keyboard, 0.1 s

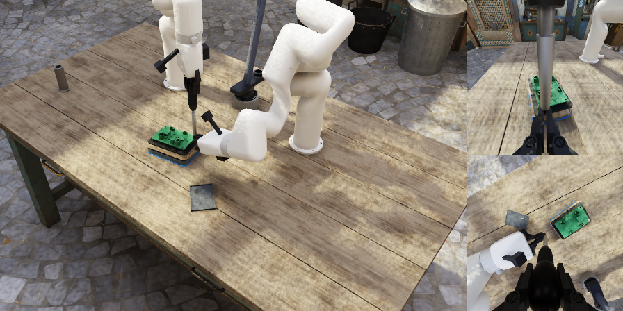R -128 778 1237, -1 100 -1, -43 1 90, 34. L -111 982 1219, -66 38 65, 70 0 71, 3. Camera 1878, 0 65 76, 100 0 0

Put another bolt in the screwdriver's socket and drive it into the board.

R> x23 L> r1 x3
